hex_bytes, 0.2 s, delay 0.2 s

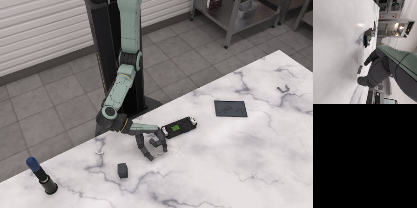R 8 973 556, 45 61 -65, 83 -2 55, 31, tips 20 22 149, 19 90 150, 8 52 89, -13 49 79. Camera 996, 0 76 65, 100 0 0

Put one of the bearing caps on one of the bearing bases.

80A800807800800800BFA80181C7FF8017F1800800800800800800800
